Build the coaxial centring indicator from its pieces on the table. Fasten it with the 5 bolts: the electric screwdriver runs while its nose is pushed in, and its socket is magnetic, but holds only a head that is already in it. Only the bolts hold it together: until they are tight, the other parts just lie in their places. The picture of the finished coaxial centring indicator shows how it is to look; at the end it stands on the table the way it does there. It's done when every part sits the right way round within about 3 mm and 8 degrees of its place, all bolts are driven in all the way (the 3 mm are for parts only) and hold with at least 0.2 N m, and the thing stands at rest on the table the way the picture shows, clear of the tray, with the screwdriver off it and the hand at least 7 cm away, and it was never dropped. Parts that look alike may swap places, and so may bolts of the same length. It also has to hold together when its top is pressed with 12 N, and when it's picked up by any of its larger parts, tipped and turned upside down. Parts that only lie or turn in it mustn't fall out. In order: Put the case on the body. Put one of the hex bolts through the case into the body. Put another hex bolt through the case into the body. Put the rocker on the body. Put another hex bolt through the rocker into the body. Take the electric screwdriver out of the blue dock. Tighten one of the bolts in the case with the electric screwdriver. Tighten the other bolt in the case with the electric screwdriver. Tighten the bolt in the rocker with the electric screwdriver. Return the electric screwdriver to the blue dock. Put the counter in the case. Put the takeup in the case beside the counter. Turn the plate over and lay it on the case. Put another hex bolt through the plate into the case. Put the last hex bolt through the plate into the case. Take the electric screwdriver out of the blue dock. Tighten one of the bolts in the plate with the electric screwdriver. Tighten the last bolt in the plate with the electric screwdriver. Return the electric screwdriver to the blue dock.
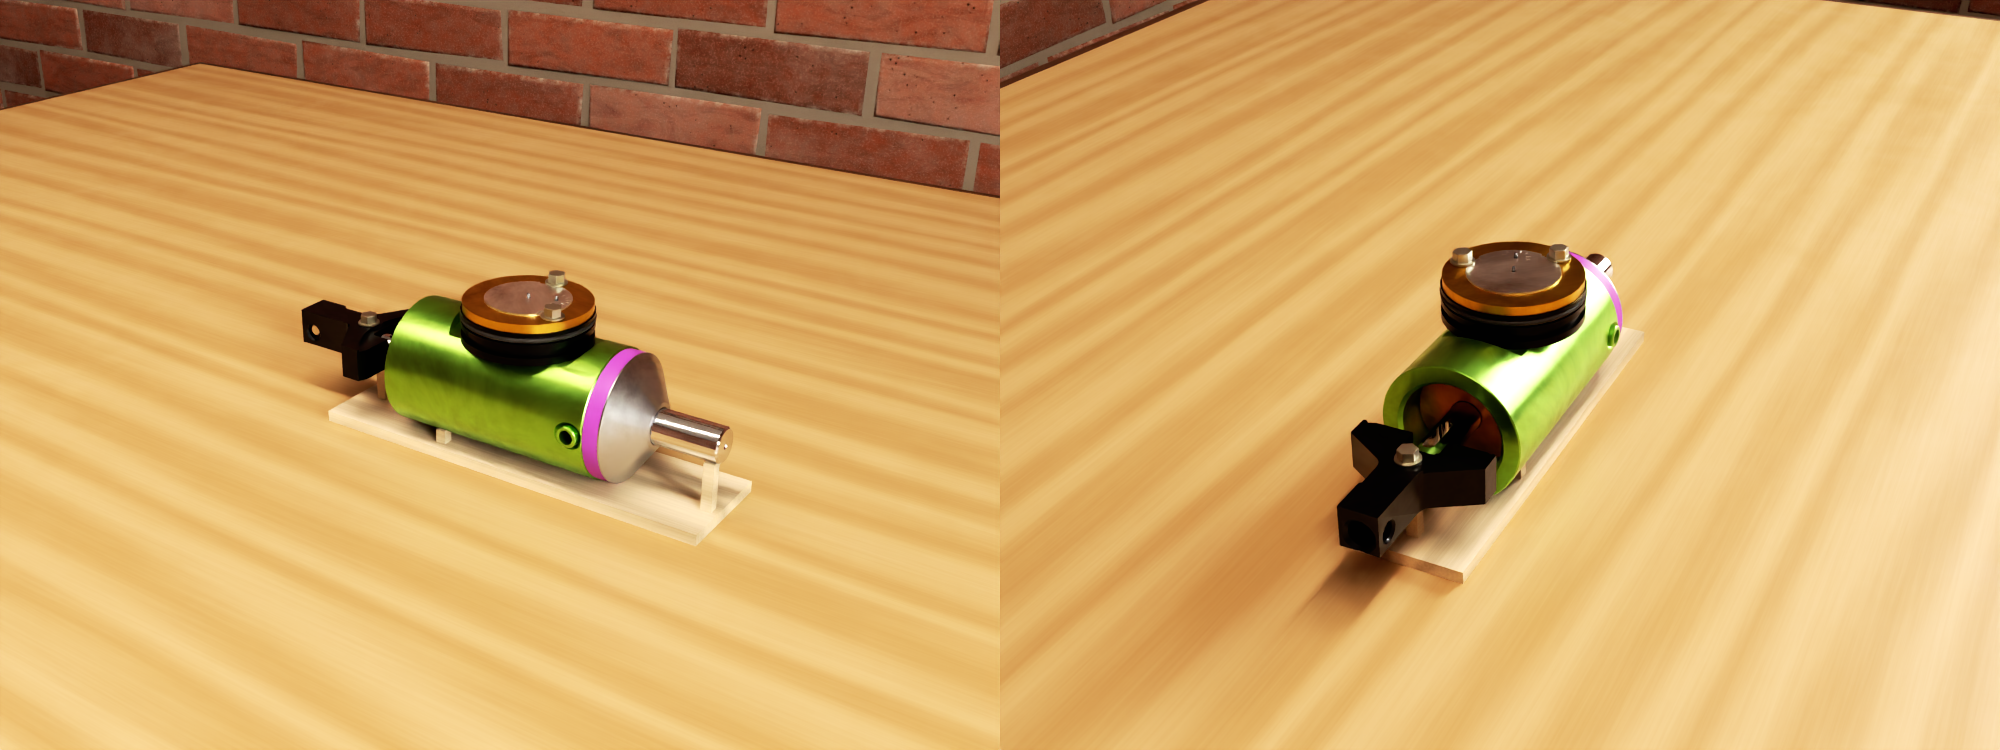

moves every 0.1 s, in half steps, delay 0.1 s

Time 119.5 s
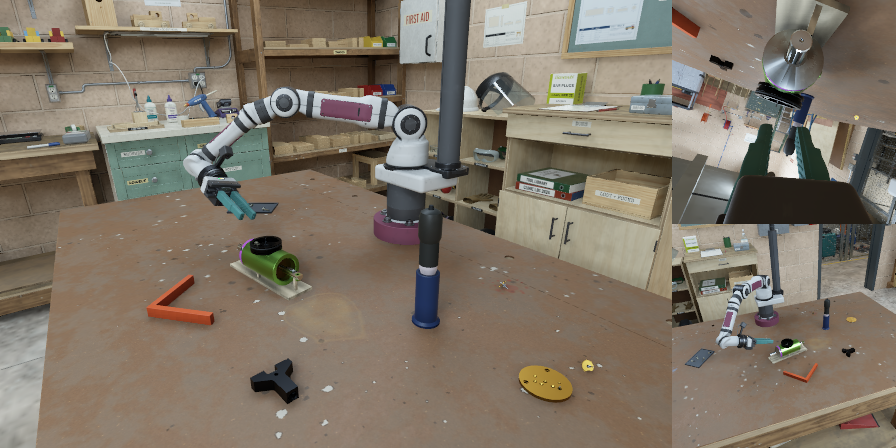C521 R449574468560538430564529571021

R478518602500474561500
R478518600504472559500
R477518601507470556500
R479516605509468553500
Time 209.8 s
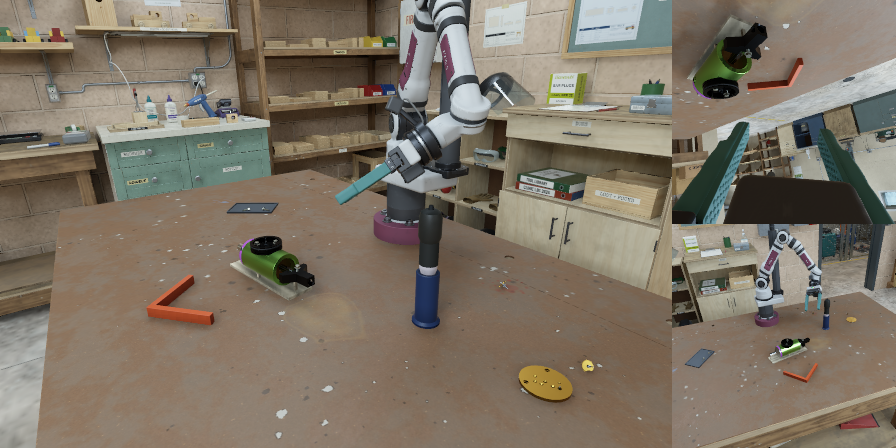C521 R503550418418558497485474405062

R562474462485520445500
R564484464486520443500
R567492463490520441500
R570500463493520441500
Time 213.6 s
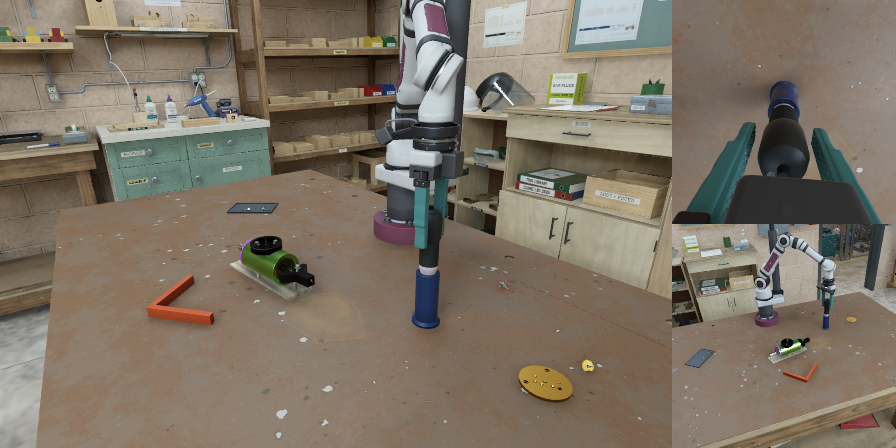C521 R537565401500600500438500421038

R500500500500500500490
R500500500500500500490
R500500500500500500490
hold
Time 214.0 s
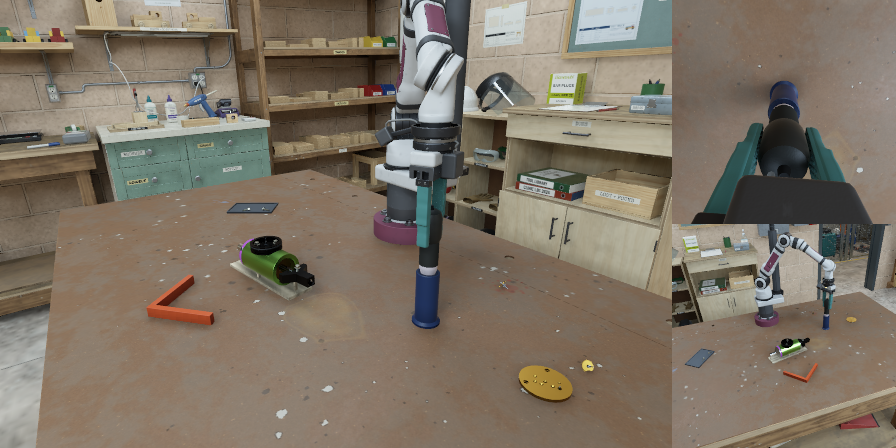C521 R537565401500600500438500421037

hold
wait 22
R500494500
R500488500
R500474500
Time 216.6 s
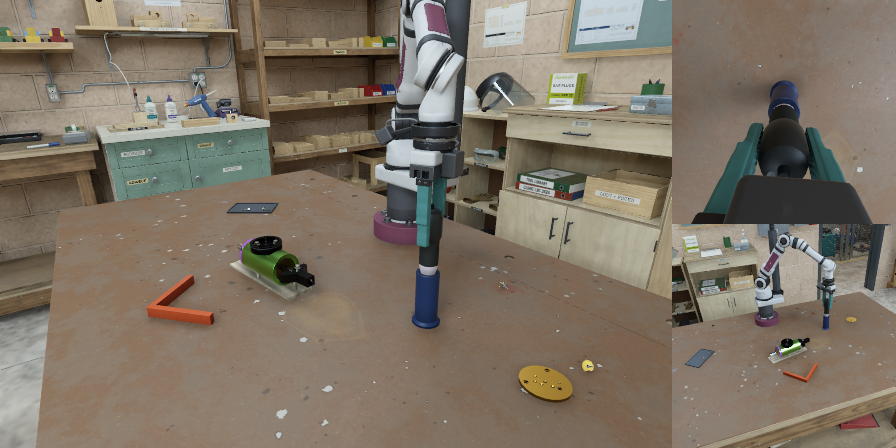C521 R537564401500600500438500421037

R501458498
R501444498
R501434498
R499432502
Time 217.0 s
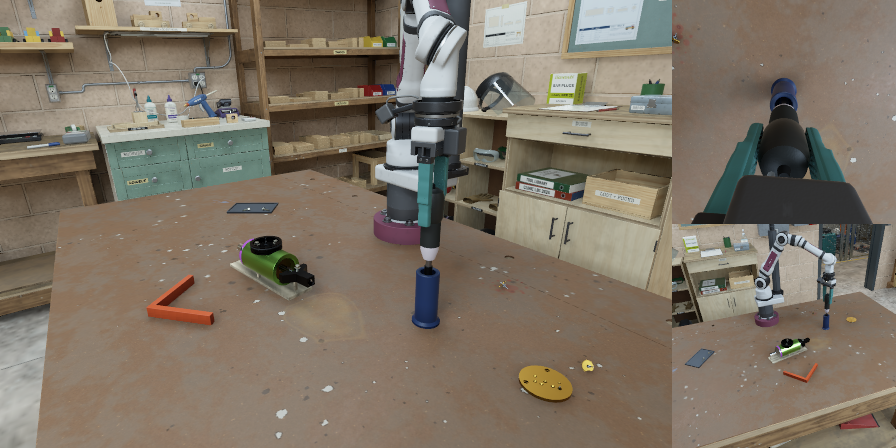C521 R537555401500600500438500421037

R493436505500502500500
R479448511500506500500
R461462520500512500500
R438476530502518501500
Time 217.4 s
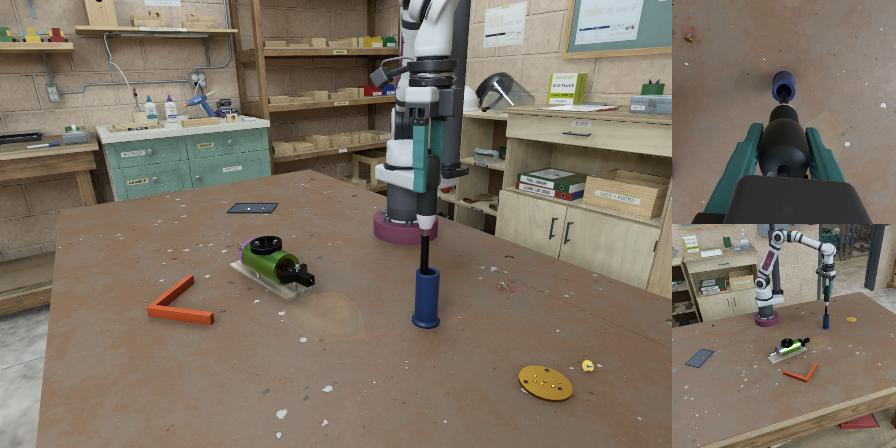C521 R534542403502600500436501423037

R420490541502524504500
R409498548502528501500
R404500554502530501500
R404502554502532501500
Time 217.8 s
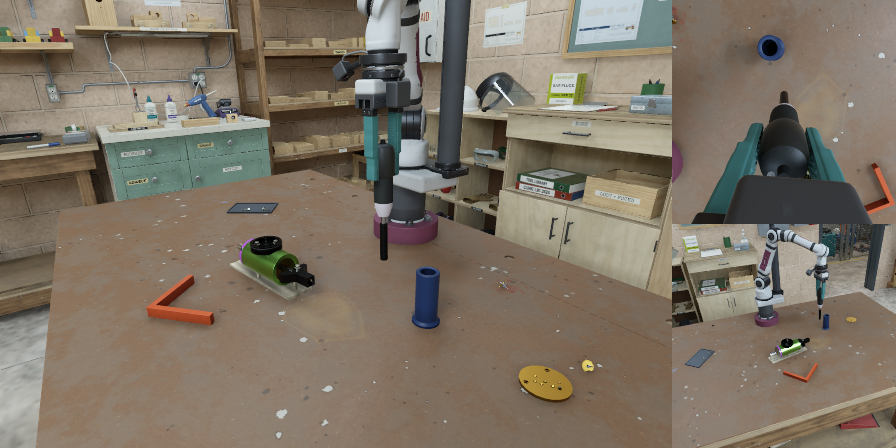C521 R517540411501600500423501437037

R404502552500532503500
R404502554500532503500
R406502556502534501500
R406502556503534502500
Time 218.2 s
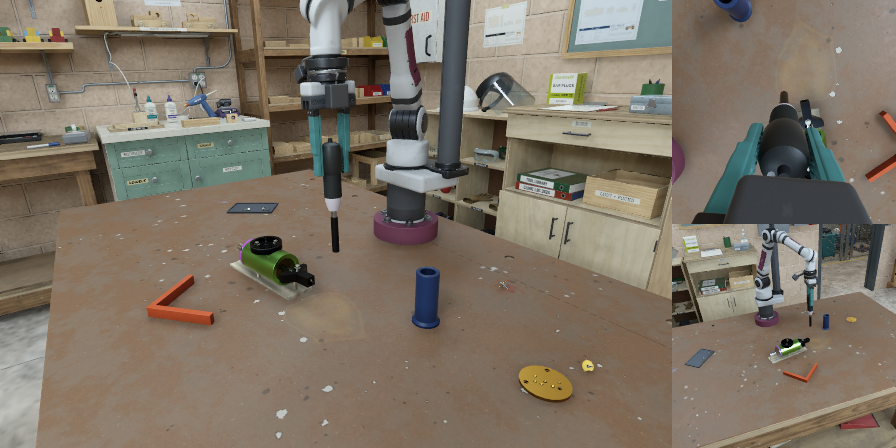C521 R496541423501600499410501457037

R404502554503532502500
R402502553502530501500
R401502555500530503500
R410502554500528503500
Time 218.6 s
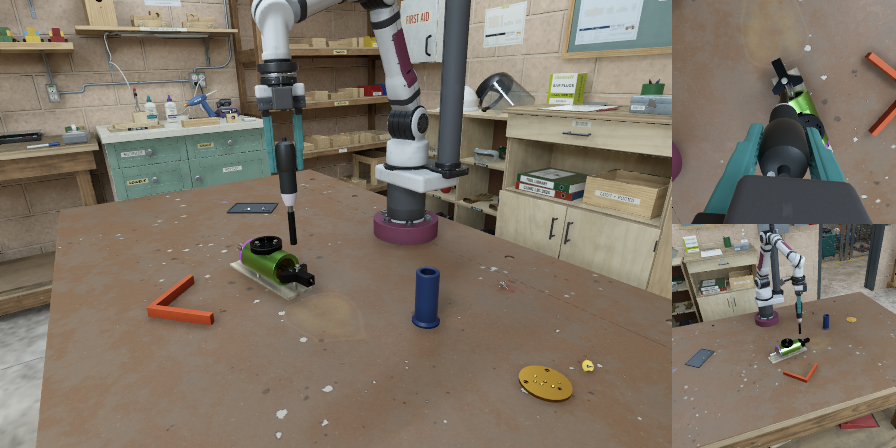C521 R475541434501600500402501479037

R421502550502524501500
R439502539502518501500
R460502525502512501500
R477500513
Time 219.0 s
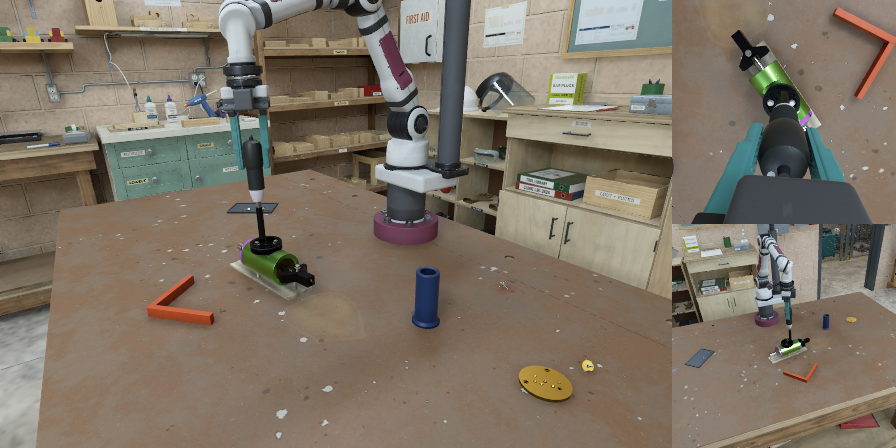C521 R460542443501600500400501495037

R491500505500502503500
hold
hold
hold
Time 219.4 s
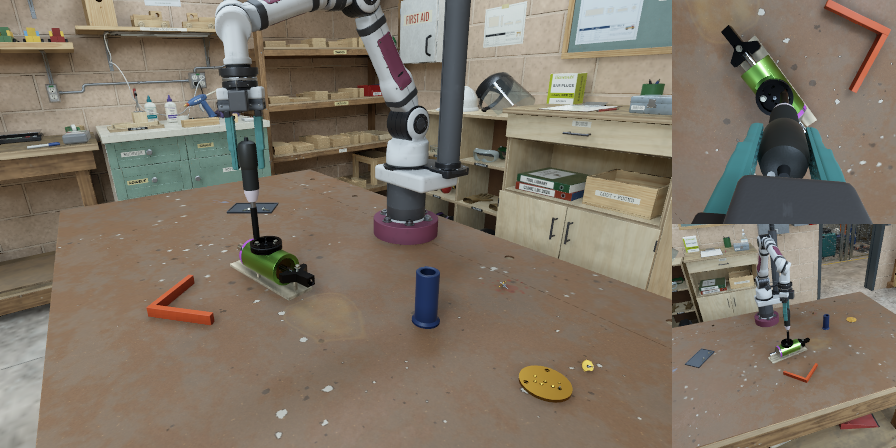C521 R458542444500600500400500497037

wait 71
R500496503
R498496509497500500500
R498498516494500501500
R498500522492500501500
R498502522493502499500
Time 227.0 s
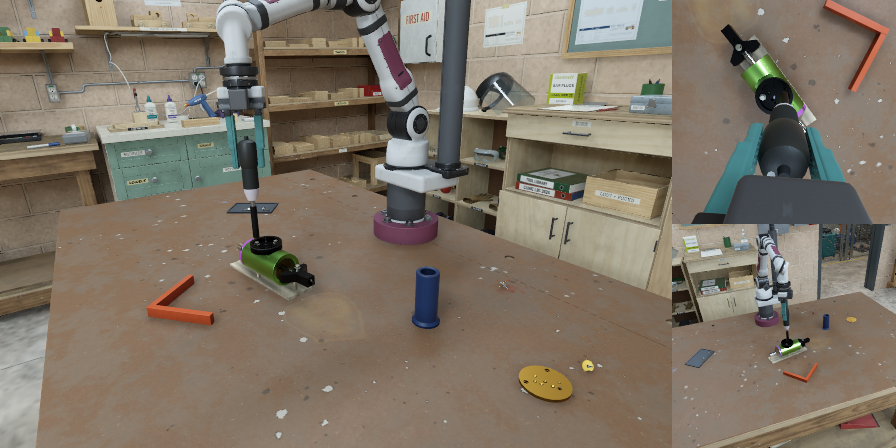C521 R458542446500600498400500497037

R498504519494502501500
R499508512497500500500
R501508506
R502506501
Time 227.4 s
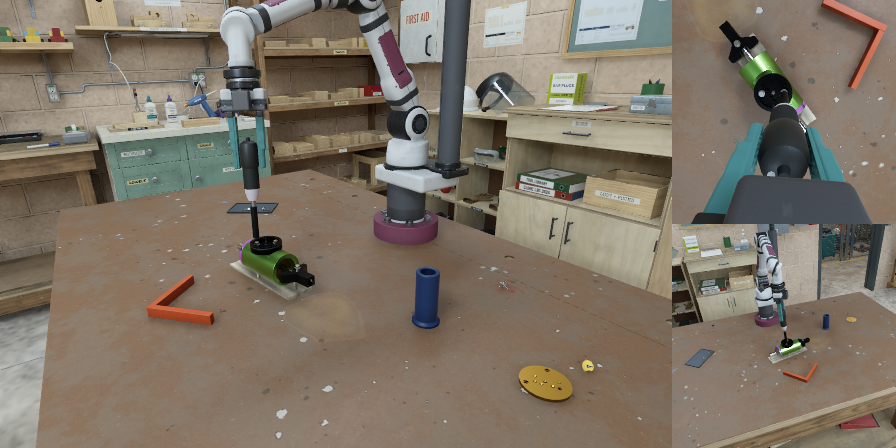C521 R457543450499600493400499498037

R500504500
hold
R498500499
hold
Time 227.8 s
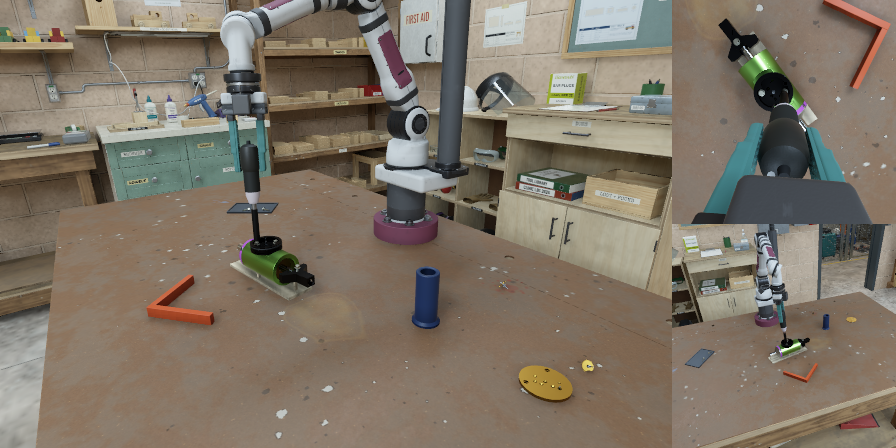C521 R458545450500600493400499498037

R501498498
hold
R500498500
hold
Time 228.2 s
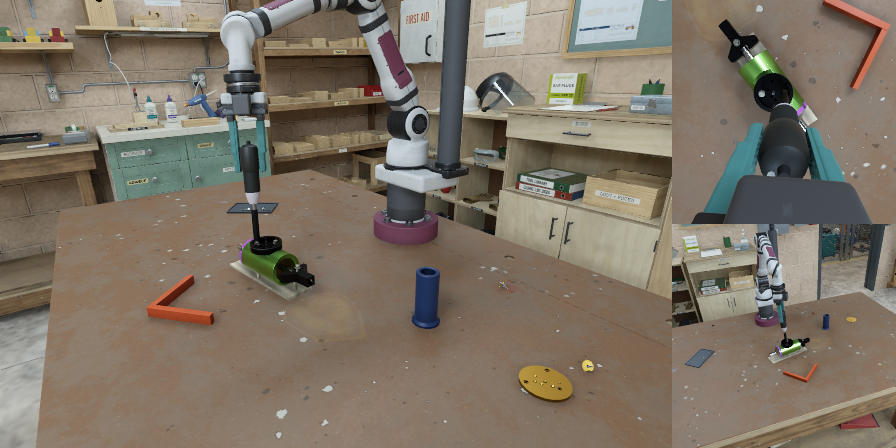C521 R458545450500600493400499498037

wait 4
R500498500497500500500
hold
hold
hold
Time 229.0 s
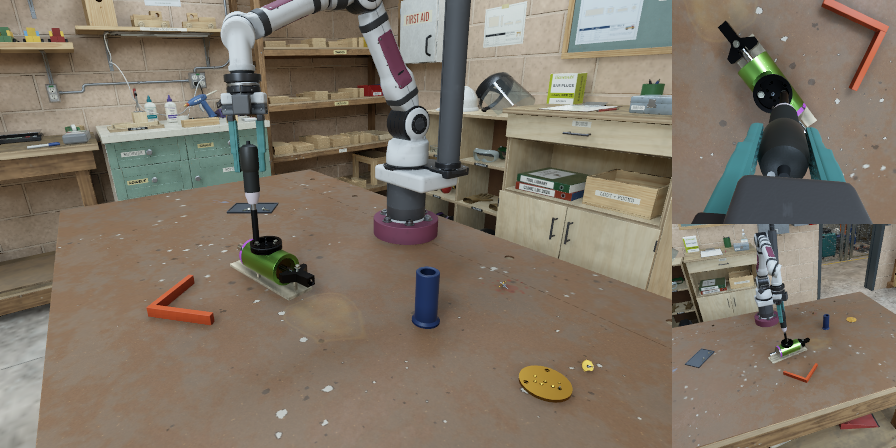C521 R457545450499600492400499498037

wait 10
R500500500
hold
R500500500
R500502500
R501502498
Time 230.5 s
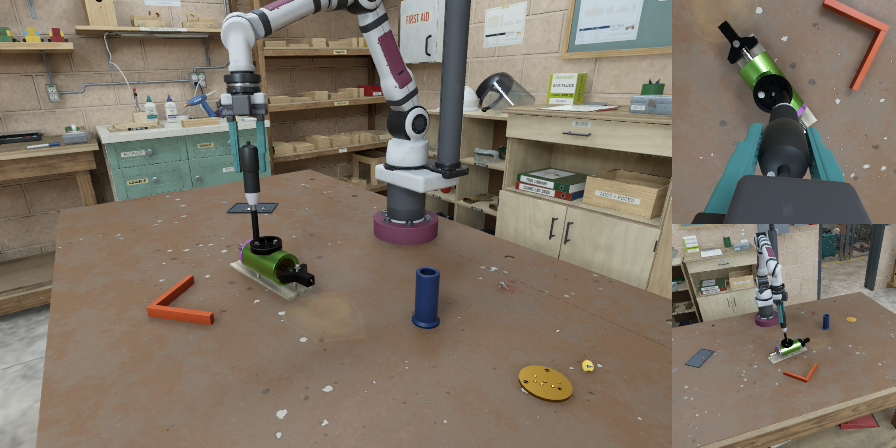C521 R457545450499600492400499498037

R501502498
R498504499
hold
R500506500
